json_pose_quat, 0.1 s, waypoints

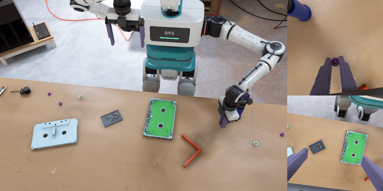R 329 -175 485, 0 0 -100, 0 100 0, 128. L 463 317 94, 0 0 -100, 94 34 0, 18. Base. Camera 1151 72 1210, -59 -14 -80, -16 99 -5
{"right": {"position": [0.329, -0.175, 0.485], "rotation": [0.000, 0.001, 1.000, 0.001], "gripper": 0.128}, "left": {"position": [0.463, 0.317, 0.094], "rotation": [0.001, -0.576, -0.817, -0.002], "gripper": 0.018}, "base": [0.000, 0.000, 0.000]}

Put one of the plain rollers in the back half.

{"right": {"position": [0.329, -0.175, 0.486], "rotation": [0.000, -0.004, 1.000, 0.001]}, "left": {"position": [0.451, 0.290, 0.095], "rotation": [0.003, -0.590, -0.808, 0.000], "gripper": 0.000}}
